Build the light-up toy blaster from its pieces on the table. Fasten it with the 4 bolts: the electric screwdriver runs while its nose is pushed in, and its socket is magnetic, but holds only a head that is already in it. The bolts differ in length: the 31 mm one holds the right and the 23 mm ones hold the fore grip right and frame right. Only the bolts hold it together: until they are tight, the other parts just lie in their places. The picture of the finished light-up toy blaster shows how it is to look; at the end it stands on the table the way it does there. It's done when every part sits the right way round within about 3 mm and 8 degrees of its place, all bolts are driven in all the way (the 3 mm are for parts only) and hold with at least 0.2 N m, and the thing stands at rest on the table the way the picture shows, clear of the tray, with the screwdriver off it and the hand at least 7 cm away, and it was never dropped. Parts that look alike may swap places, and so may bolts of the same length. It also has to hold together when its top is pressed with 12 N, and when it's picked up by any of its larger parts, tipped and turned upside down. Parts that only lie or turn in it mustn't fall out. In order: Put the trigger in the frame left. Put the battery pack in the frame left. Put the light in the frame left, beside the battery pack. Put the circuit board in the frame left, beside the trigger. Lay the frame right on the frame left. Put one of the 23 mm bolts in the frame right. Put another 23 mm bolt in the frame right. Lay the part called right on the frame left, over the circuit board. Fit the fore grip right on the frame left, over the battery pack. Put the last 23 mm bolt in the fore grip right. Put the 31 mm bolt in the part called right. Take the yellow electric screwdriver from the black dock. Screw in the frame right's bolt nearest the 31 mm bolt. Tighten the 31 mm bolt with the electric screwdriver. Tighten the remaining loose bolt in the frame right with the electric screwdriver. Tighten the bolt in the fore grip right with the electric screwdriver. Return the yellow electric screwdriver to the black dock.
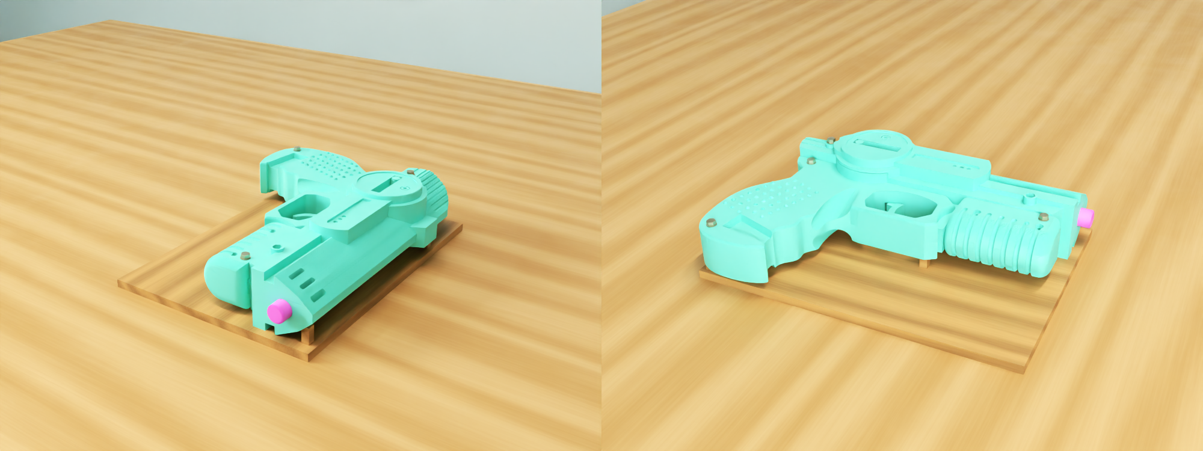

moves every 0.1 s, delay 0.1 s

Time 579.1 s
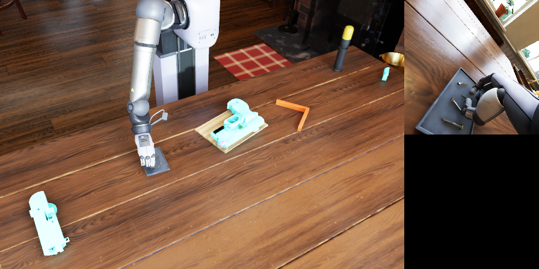C542 R461721460499600498526498403003t514528591i515551592m506536562r492534555e464612518

Ri499503501
R500499500
R501499500
hold
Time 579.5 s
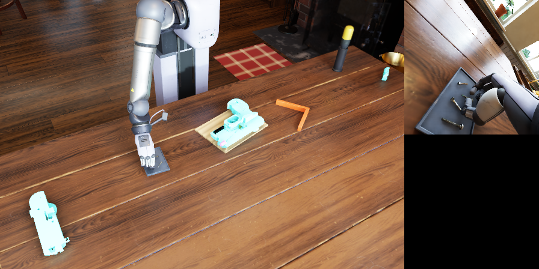C542 R461721460499600498526498403003t514528590i515551591m506536562r492534555e464612518

Ri500501501
hold
hold
Ri500500501
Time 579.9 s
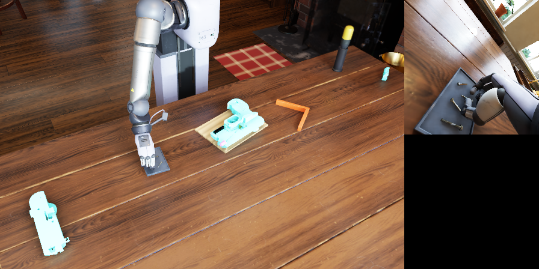C542 R461721460499600498526498403004t514528591i515552592m506536562r492534555e464612518

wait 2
Rt500501499i500498499
Rt501504498i501496498m500501499r500500499
Rt501505498i501495498m500500497r500500497
hold
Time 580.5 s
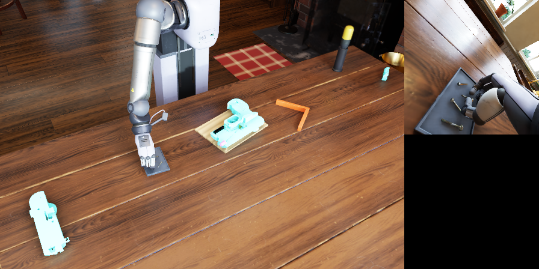C542 R461721460499600498526499403000t515530590i516549591m506536561r492534555e464612518

Rt500503499i500497499m500500497r500500498
Rm500500497r500500498
R500500500t500502500i500498500r500500498
Rm500500497r500500498
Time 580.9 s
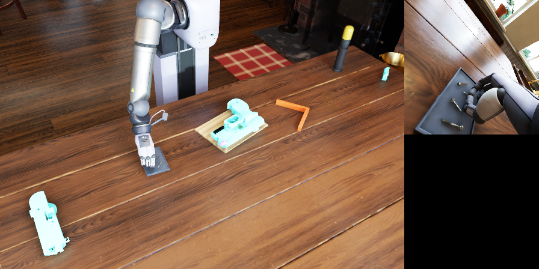C542 R461721460499600498526499403000t515533588i516546590m506536557r492534551e464612518

Rt500501500r500500498
R501500501t500500501i500500501m500501499r500501499
Ri500500501m500500501
Rt500497501i500502501m500500503r500500503
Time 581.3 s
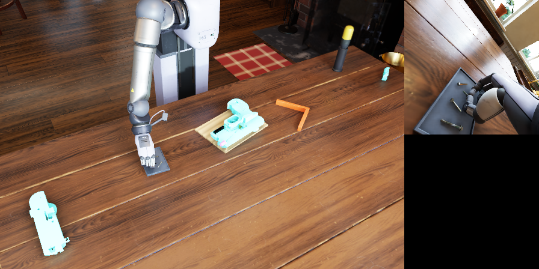C542 R461721460499600498526498403000t515534589i516546591m506537555r492535549e464612518

Rt500501500i500499500m499500507r500499506
Rt500503499i500497499m499500503r500500503
R500499501m500501499r500501498
Rm500500497r500500498
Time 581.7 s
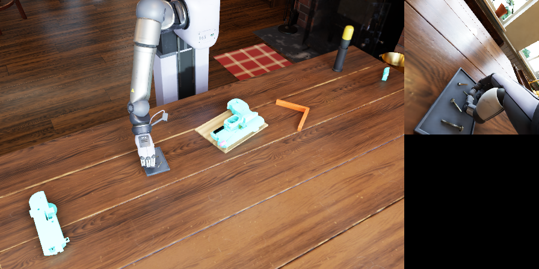C542 R461721460499600498526498403000t515534589i516545591m505536560r492534554e464612518

Rm500500497r500500498
Rr500500498
Rm500501498
Rr500501498
Rm500500499e480499502
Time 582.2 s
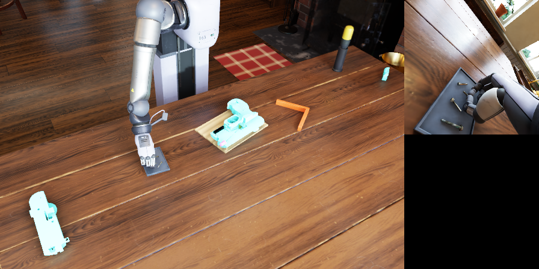C542 R461721460499600498526499403000t515534589i516545591m505537556r492535550e464612518

hold
hold
hold
R501499501
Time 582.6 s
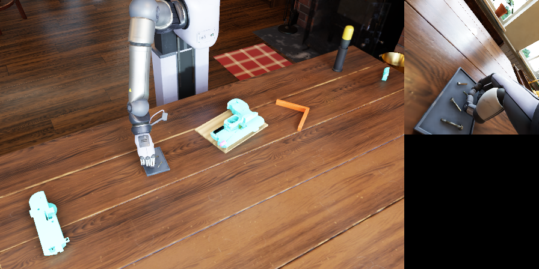C542 R461721460499600498526498403000t515534589i516545591m505537555r492536549e459612519

R501498501
R500497501i501497498
R500494501
R500491501t501503499i501496498m500500499r500500499
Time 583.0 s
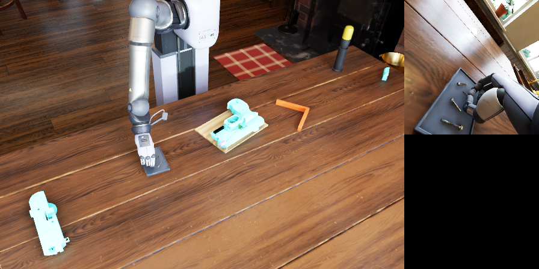C542 R461721460499600498526499403000t515534589i516545591m505537555r492536549e459611519

R500487501
R500482500m500501498
R501477500r500501499
R501474501
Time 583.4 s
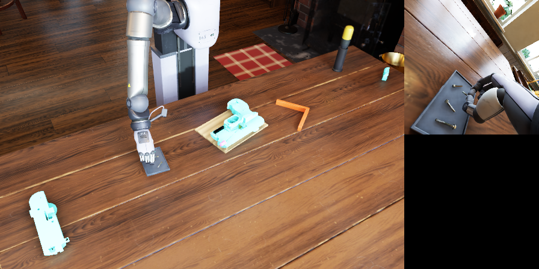C542 R460716460499600498526499403000t515534590i516545591m505538553r492536548e457608521

R501473501
R501477502
R501486501
R501494501
